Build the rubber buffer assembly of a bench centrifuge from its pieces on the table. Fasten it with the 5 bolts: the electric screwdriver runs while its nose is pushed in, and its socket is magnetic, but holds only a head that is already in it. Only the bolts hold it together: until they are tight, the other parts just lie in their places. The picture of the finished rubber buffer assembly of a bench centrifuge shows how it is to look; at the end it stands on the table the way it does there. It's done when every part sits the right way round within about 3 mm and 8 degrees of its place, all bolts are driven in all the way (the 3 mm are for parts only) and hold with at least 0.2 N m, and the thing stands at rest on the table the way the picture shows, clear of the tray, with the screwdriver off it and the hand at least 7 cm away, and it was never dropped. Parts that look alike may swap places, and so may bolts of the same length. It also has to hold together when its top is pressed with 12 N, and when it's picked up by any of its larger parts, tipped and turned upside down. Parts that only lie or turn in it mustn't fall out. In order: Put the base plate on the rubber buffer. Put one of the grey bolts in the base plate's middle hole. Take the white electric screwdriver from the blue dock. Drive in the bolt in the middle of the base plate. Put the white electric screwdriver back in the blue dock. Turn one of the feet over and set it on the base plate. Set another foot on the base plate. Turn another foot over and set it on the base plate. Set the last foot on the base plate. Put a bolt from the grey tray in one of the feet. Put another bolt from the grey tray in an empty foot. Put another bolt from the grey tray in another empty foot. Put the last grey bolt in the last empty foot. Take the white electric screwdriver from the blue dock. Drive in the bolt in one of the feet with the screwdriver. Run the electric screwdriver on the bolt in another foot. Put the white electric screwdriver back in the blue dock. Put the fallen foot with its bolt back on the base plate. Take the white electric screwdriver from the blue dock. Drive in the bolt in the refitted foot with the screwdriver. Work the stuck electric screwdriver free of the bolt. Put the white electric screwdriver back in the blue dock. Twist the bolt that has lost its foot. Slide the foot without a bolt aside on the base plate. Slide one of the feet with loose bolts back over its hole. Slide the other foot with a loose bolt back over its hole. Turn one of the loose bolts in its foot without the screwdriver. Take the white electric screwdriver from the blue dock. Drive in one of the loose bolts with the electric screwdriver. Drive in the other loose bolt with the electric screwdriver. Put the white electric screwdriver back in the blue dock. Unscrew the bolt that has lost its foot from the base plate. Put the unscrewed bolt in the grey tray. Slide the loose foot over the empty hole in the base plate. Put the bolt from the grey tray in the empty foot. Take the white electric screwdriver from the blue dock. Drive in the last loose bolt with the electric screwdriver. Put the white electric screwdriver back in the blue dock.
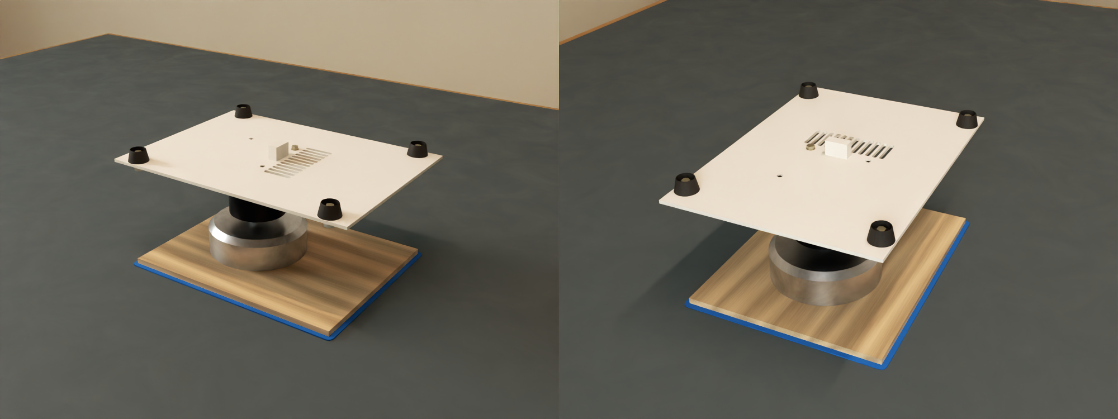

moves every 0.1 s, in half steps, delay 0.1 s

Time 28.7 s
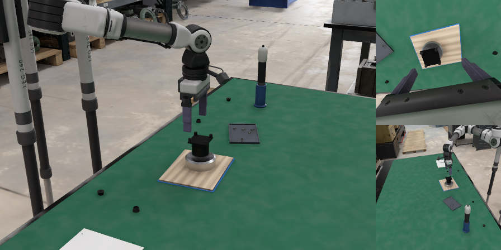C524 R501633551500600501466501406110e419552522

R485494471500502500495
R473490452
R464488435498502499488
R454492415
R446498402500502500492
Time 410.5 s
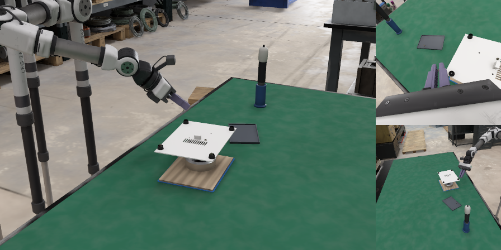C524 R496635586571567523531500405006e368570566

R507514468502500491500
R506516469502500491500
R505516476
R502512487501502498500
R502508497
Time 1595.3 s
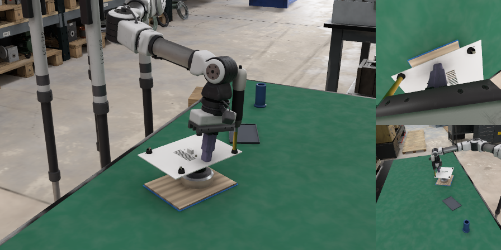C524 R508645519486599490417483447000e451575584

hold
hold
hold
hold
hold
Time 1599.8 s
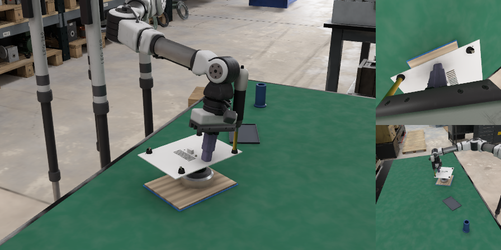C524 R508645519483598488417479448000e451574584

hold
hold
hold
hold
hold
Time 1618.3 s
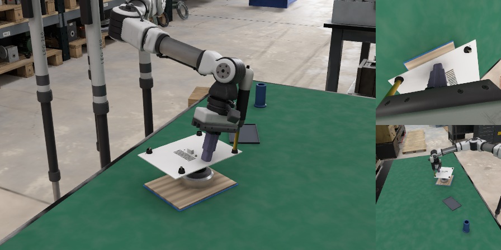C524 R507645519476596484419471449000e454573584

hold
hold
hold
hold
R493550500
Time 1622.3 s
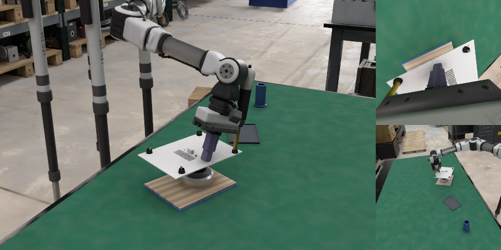C524 R507645518473594481420467450000e454572584

hold
hold
hold
hold
hold
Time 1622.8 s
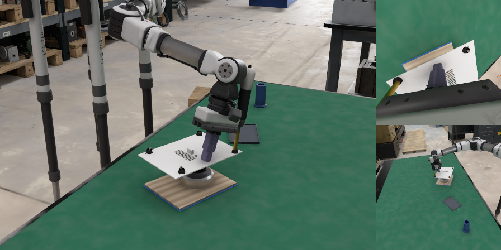C524 R507645518474594480420467449000e453572584

hold
hold
hold
hold
hold
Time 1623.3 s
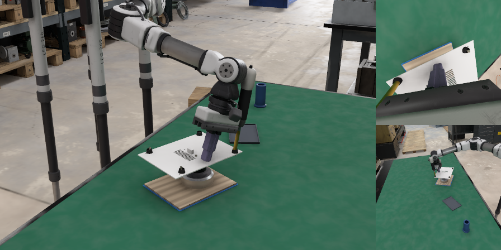C524 R507645518473594479421466449000e454572584

hold
hold
hold
hold
hold
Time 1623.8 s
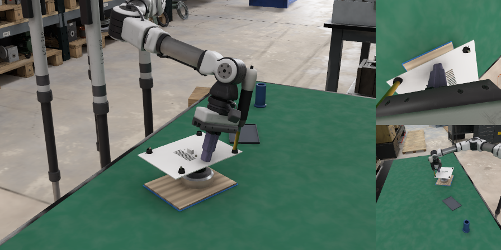C524 R507645518474595482420468449000e454572584

hold
hold
hold
hold
hold
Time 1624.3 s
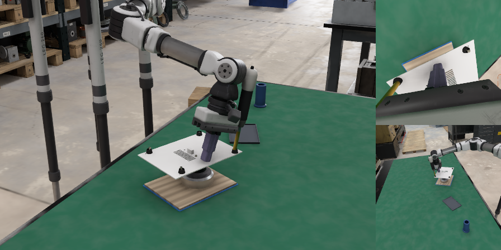C524 R507645518474595481420468450000e453572584

hold
hold
hold
hold
hold
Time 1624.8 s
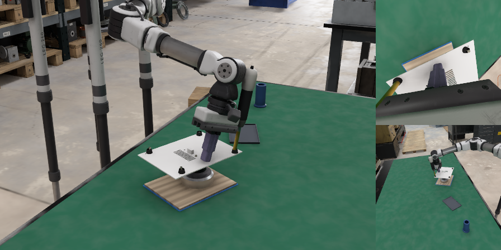C524 R507645518474595480420468450000e453572584

hold
hold
hold
hold
hold
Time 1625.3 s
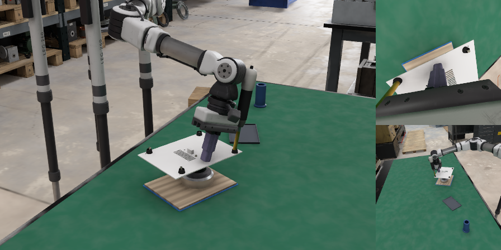C524 R507645518474595481420468450000e453572584

hold
hold
hold
hold
hold
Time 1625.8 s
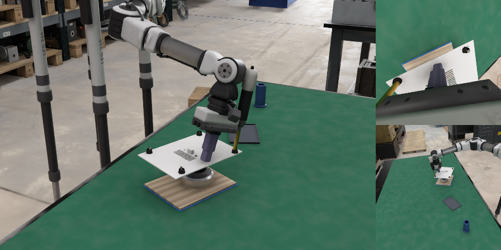C524 R507645518474595480420467450000e453572584

hold
hold
hold
hold
hold
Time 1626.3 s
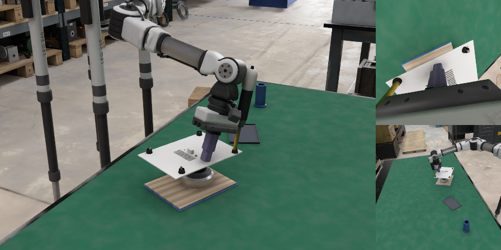C524 R507645518474594480420467450000e453572584

hold
hold
hold
hold
hold
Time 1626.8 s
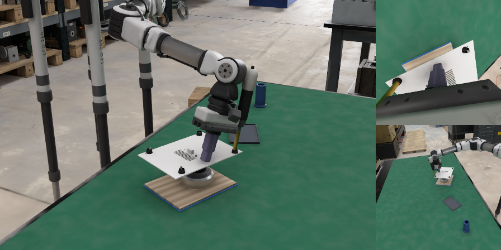C524 R507645518473594480420467450000e454572584

hold
hold
hold
hold
hold
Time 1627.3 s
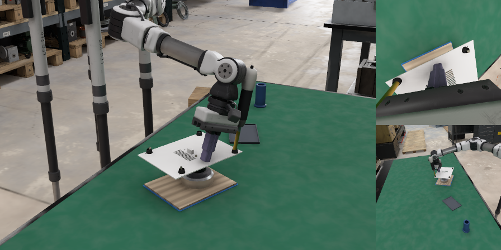C524 R507645518474594480420467450000e453572584

hold
hold
hold
hold
hold
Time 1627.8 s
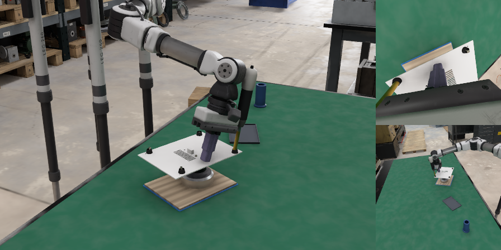C524 R507645518474594480420467450000e453572584

hold
hold
hold
R496550502
R496552502498500516500
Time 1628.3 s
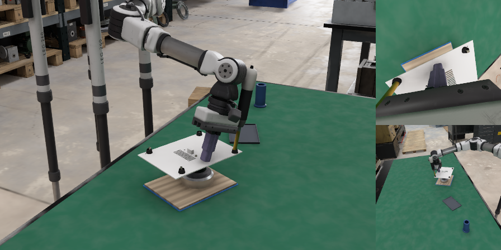C524 R507645518473594479420466450000e453572584

hold
R498554503
R498554503497502518500
hold
R496556502
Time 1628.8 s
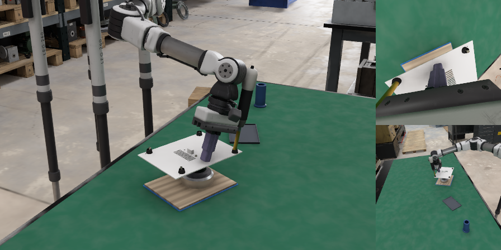C524 R507645518472594478421465450000e454572584

hold
R498556503496500515500
R498556503
hold
hold
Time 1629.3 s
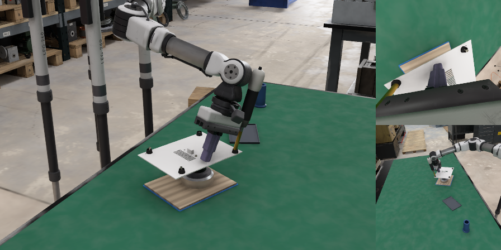C524 R507645518467592478422461451000e457572584

hold
hold
hold
hold
hold
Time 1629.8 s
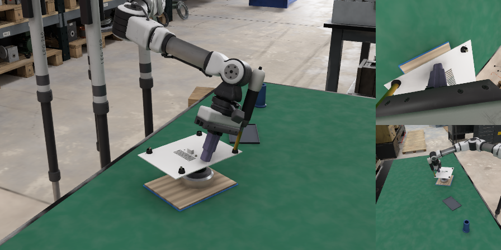C524 R507645518467592478422460451000e456572584

hold
hold
hold
hold
hold
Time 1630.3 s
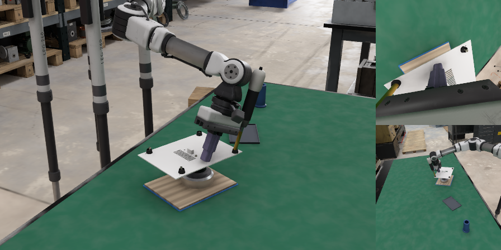C524 R507645518468592477422461451000e456572584

hold
hold
hold
hold
hold
